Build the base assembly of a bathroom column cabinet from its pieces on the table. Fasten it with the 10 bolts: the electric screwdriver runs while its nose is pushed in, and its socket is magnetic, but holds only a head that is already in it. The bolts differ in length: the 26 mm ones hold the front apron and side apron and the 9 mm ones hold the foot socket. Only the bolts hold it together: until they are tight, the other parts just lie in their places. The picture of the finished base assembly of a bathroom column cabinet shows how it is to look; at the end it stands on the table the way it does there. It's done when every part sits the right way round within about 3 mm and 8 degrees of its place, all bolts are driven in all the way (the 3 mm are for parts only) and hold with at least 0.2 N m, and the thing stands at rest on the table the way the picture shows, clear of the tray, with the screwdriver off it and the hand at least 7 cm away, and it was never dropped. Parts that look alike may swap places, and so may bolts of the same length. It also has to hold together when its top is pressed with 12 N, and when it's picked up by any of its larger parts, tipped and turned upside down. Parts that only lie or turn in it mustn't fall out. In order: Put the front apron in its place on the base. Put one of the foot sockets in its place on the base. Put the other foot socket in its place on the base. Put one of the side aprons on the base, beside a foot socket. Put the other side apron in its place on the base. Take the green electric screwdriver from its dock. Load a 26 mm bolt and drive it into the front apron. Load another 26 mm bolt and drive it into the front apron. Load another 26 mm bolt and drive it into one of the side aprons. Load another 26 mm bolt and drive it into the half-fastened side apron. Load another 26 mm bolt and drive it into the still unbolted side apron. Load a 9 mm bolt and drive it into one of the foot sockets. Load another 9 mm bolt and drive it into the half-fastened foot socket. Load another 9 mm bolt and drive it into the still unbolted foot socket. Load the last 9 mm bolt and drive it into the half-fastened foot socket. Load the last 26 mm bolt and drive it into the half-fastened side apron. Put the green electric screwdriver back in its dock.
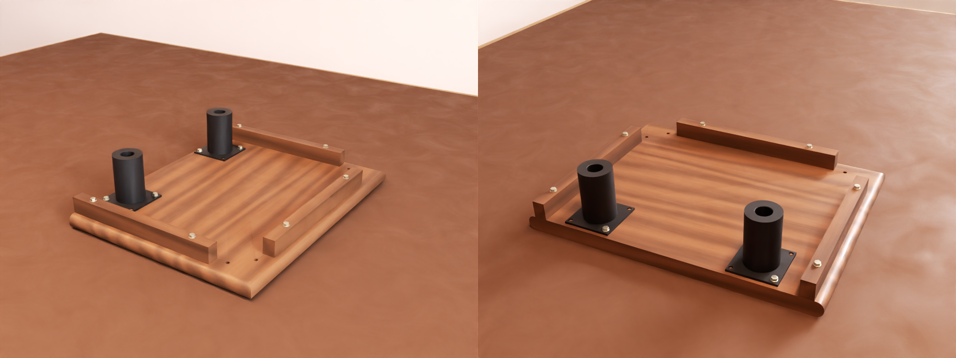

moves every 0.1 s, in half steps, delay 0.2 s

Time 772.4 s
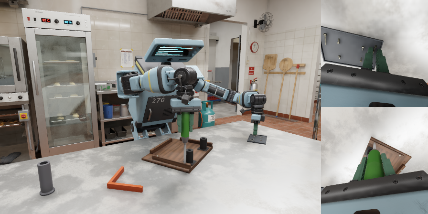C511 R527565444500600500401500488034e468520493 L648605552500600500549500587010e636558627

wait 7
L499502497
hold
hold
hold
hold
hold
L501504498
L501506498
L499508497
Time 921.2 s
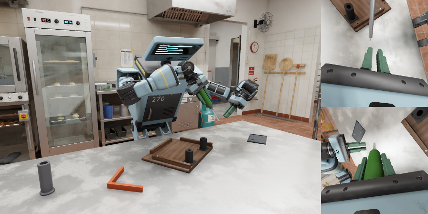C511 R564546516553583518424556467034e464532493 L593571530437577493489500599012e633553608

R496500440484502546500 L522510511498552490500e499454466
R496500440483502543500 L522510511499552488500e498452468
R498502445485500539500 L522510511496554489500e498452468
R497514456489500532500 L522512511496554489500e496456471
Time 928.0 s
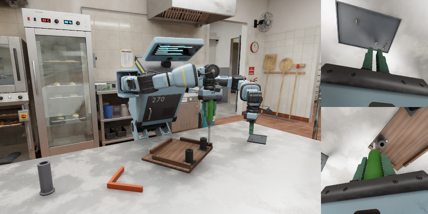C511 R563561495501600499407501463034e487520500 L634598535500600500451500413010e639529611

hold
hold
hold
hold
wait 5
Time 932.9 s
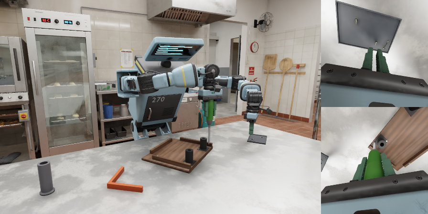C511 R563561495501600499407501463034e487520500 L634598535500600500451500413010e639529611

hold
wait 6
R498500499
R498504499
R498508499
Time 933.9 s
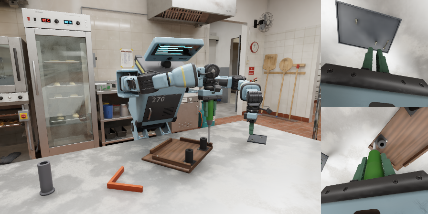C511 R563561495501600499407501463034e487520500 L634598535500600500451500413010e639529611

R498510499
R498512499
R498510499
R499506502
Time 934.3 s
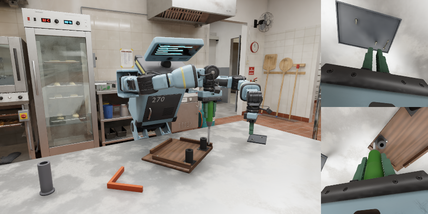C511 R562563494501600499407500462034e486521500 L634598535500600500451500413010e639529611

R499502502
hold
hold
R500498500
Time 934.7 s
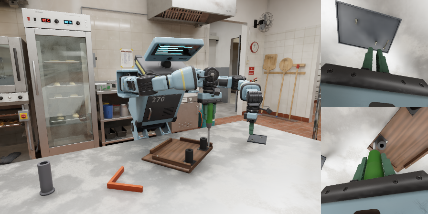C511 R562565494501600499407500463034e486522500 L634598535500600500451500413010e639529611

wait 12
R500500500
R500502500
R500502500
R500502500
hold
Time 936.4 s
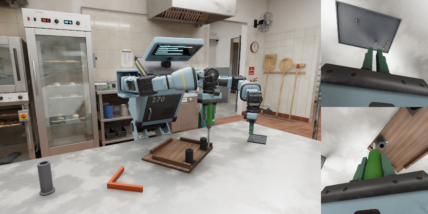C511 R562565494501600499407501463034e486522500 L634598535500600500451500413010e639529611

R500502500
hold
R502502501
R501500503
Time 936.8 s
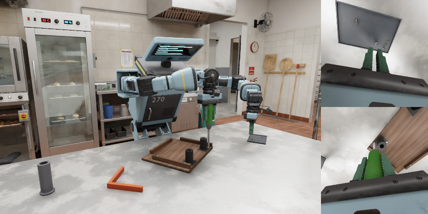C511 R562566494501600499407500463034e486523500 L634598535500600500451500413010e639529611

R498500504
R497500501
R498502499
R499502497
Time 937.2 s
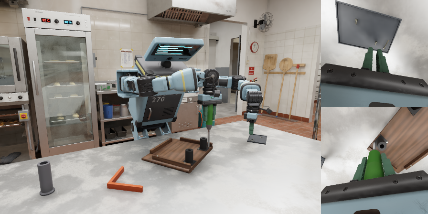C511 R562567495501600498407500463034e486523500 L634598535500600500451500413010e639529611

hold
R500502500
hold
hold
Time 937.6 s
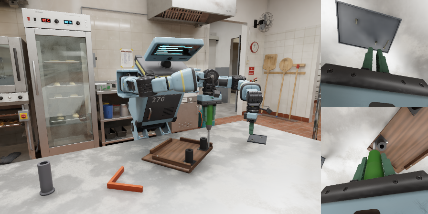C511 R562567494501600499407501463034e485523500 L634598535500600500451500413010e639529611

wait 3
Re518574513
hold
hold
R500504500
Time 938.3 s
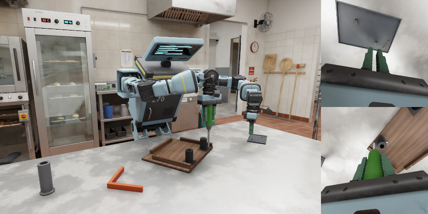C511 R562567494501600499407500462034e487529500 L634598535500600500451500413010e639529611

hold
R500506500
R500508500
hold
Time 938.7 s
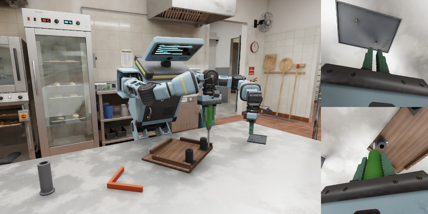C511 R562567494501600499407501463034e487533501 L634598535500600500451500413010e639529611

hold
hold
hold
hold
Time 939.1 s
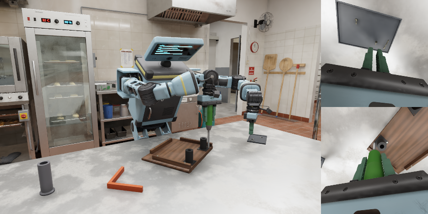C511 R562567494501600499407501463034e487533501 L634598535500600500451500413010e639529611

R500506500e505518507
R500508500
hold
hold
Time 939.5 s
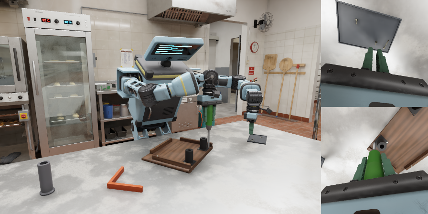C511 R562567495501600498407500463034e488534502 L634598535500600500451500413010e639528611

hold
R500508500
hold
hold
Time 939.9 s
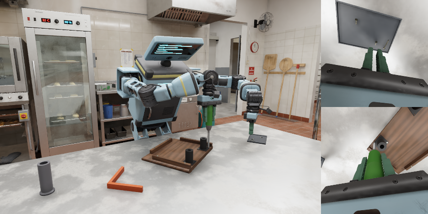C511 R562568494501600499407501462034e488535502 L634598535500600500451500413010e639528610

R500508500
hold
hold
R500508500
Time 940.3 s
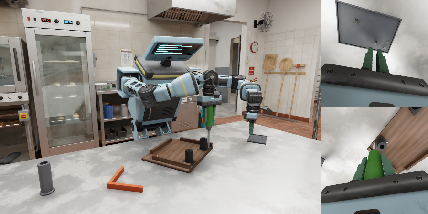C511 R562568494501600499407501462034e488535502 L634598535500600500451500413010e639528611

hold
R501508498
hold
R500508500
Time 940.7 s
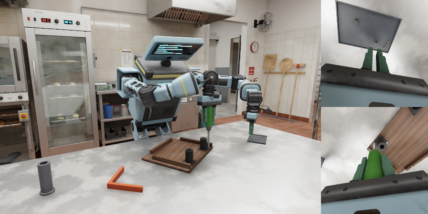C511 R562568494501600499407501462034e488535502 L634598535500600500451500413010e639528611

hold
R500508500
hold
R500508500
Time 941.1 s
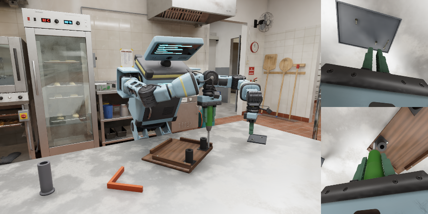C511 R562568494501600499407501462034e488535502 L634598535500600500451500413010e639528611

R500510500
hold
hold
hold
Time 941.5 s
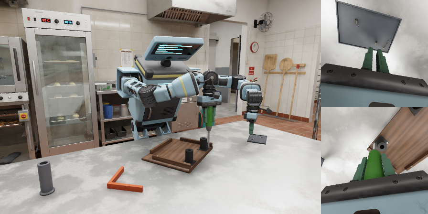C511 R562568494501600499407501462034e488536502 L634598535500600500451500413010e639528611

hold
hold
hold
hold
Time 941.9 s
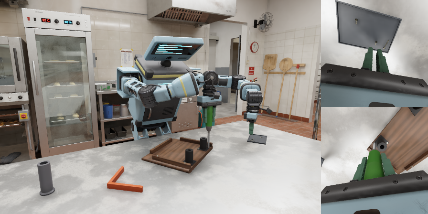C511 R562569494501600499408501462034e488536502 L634598535500600500451500413010e639528611

R500510500
hold
R500508500
hold
hold
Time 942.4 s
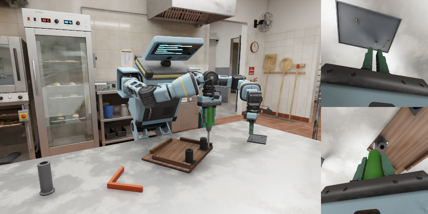C511 R562569494501600499407501462034e488536502 L634598535500600500451500413010e639528611

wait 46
L501506498
L501510498
L501516498
L503520499
L503522499
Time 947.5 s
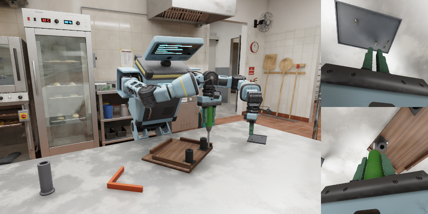C511 R562569494501600499407501462034e488536502 L634599535500600500451500413010e639529610

L503520499
L501514498
L500508500
hold
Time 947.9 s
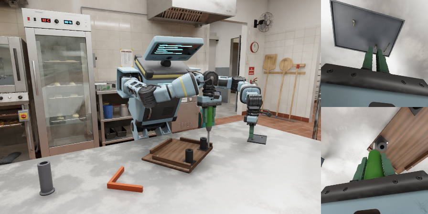C511 R562569494501600499407501463034e488536502 L635603535500600500451500413010e639531610

hold
hold
hold
hold
hold
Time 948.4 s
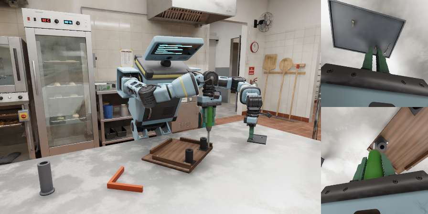C511 R562569494501600499407501463034e488536502 L635604535500600500451500413010e639531610

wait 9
L501504498
L501506498
L500508500
L500508500
L500506500
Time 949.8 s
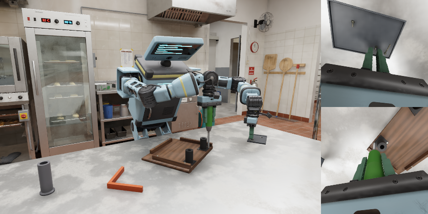C511 R562569494501600499407501463034e488536502 L635605535500600500451500413010e639531609

L501506498
L501506498
L500508500
L500508500
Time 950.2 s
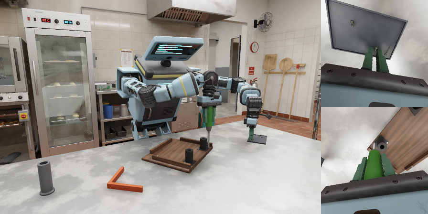C511 R562569494501600499407501463034e488536502 L635606535500600500451500413010e639532609

L500500500
hold
hold
hold
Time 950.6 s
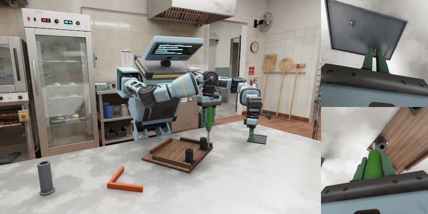C511 R562569494501600499407501462034e488536502 L635607535500600500451500413010e639532609

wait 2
L501500498500500500497
hold
L500500500500500500497
hold
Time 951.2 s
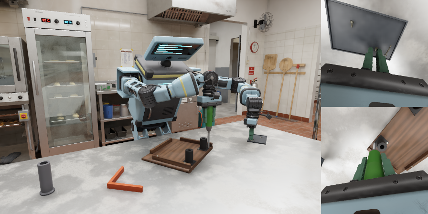C511 R562569494501600499407501463034e488536502 L635607535500600500451500413004e639532609

hold
hold
hold
L501502498500500500506
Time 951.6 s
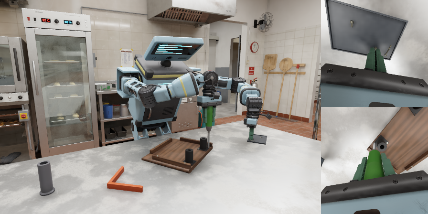C511 R562569494501600499407501463034e488536502 L635606535500600500451500413002e639532609

hold
hold
hold
hold
hold
